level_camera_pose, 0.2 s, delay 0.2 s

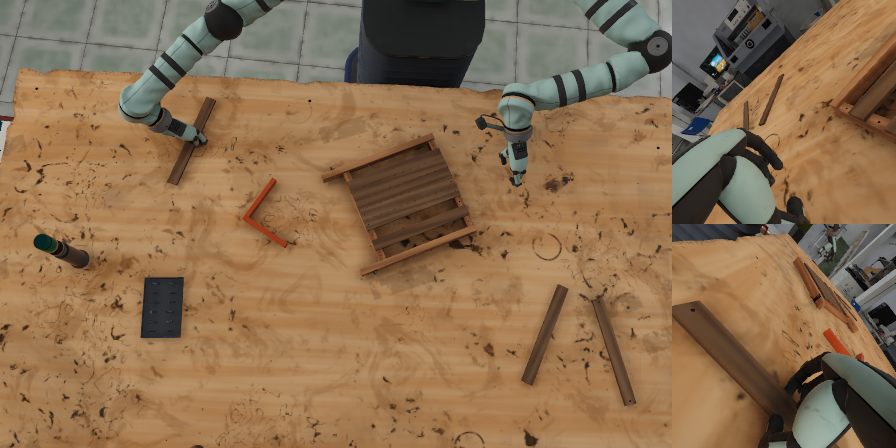R -372 1470 604, 0 100 0, 93 0 -36, 12, tips 14 22 90, 15 57 91, 6 36 54. L 429 1380 488, -1 100 -4, -33 3 94, 21, tips 14 -16 91, 13 -63 92, 5 -36 62. Base. Camera 1466, 1 97 25, 100 -1 0
R407867401500600500593500464012t500500500i500500500m500500500 L607845372499600496467503594021t500500500i500500500m500500500 B500500500

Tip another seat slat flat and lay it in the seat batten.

R407867401500600500593500464000t501511496i502489496m500501498
